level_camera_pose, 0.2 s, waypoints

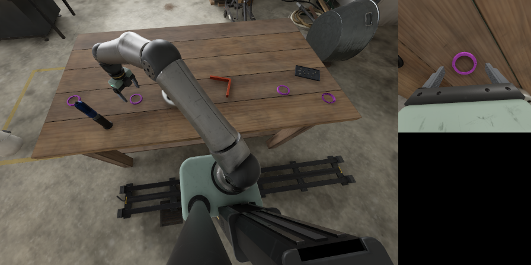R -374 580 495, 1 100 0, 44 0 90, 98. Base. Camera 632, 0 91 40, 100 0 0
R407645374501600500544500590098 B500500500

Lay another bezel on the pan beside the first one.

R407646374500600500544500590098
